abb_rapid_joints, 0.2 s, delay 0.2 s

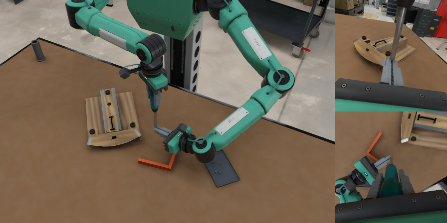R joints 97 -14 -86 62 -85 95 -74, 563 220 275, -1 0 -100, -50 -87 1, 34. L joints 53 56 -73 82 -26 71 -103, 562 232 112, -17 -96 -20, -98 17 0, 2. Torso joints 609. Base. Camera 1224 630 1034, -60 -33 -73, -47 88 0
T_ROB_R: MoveAbsJ [96.6,-13.8,-86.5,61.7,-84.9,94.7,-74.3], vmax, fine, tool0;
T_ROB_R: g_MoveTo 34.0;
T_ROB_L: MoveAbsJ [53.1,55.6,-72.7,82.3,-25.8,71.3,-103.3], vmax, fine, tool0;
T_ROB_L: g_MoveTo 1.6;
Set_torso [608.5];
Set_base [0.0,0.0,0.0];

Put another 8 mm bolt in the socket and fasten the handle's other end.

T_ROB_R: MoveAbsJ [96.4,-13.9,-86.7,61.6,-85.1,94.5,-74.4], vmax, fine, tool0;
T_ROB_R: g_MoveTo 1.2;
T_ROB_L: MoveAbsJ [49.6,53.5,-70.2,79.0,-20.0,74.9,-107.1], vmax, fine, tool0;
T_ROB_L: g_MoveTo 3.6;
